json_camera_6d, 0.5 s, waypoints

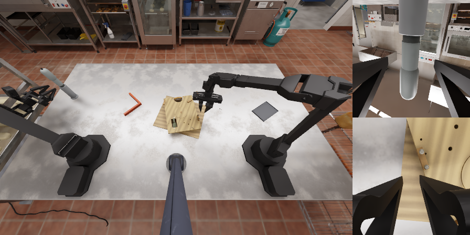R 156 -42 681, -7 67 74, -99 -13 2, 20. L -747 -175 695, 41 -80 44, -91 -36 21, 56. Head 0 60. Camera 1412, 0 -50 -87
{"right": {"position": [0.156, -0.042, 0.681], "rotation": [-0.110, 0.732, -0.672, -0.991, -0.130, 0.022], "gripper": 0.020}, "left": {"position": [-0.747, -0.175, 0.695], "rotation": [0.009, 0.486, 0.874, -0.910, -0.358, 0.209], "gripper": 0.056}, "head": [0.001, 1.046]}

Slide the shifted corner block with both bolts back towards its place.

{"right": {"position": [0.136, -0.025, 0.665], "rotation": [0.114, 0.836, -0.537, -0.993, 0.087, -0.074], "gripper": 0.020}, "left": {"position": [-0.747, -0.175, 0.695], "rotation": [0.009, 0.486, 0.874, -0.910, -0.357, 0.208], "gripper": 0.056}, "head": [0.001, 1.046]}
